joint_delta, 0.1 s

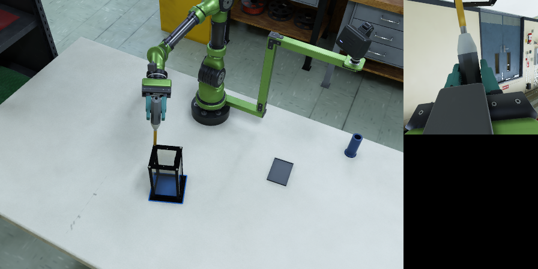R joints 4 -16 -17 127 61 50 63, 398 -8 345, 81 43 -39, -50 86 -10, 37. Camera 1149 536 1326, -58 -29 -76, -46 89 1

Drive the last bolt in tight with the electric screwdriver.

R505532488468471539532490
